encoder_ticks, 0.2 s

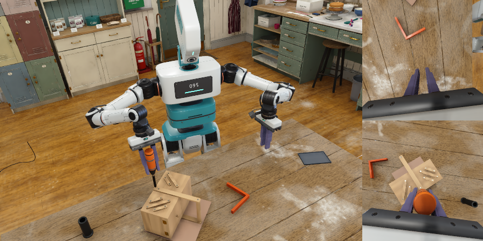R joints 79 60 -60 107 -98 97 -148, 498 -300 1029, 27 6 -96, 21 -98 0, 36. L joints 69 49 -55 105 -99 112 -28, 451 259 978, 0 0 -100, -98 -21 0, 20. Torso joints 371. Base. Camera 1415 -338 1854, -82 16 -55, 25 97 -8
2944,2733,1361,3267,928,3154,359,36,2834,2602,1425,3244,921,3318,1732,20,371,0,0,2048

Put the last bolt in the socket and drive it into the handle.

2943,2734,1362,3269,928,3152,359,0,2834,2602,1425,3244,921,3317,1732,20,371,0,0,2048
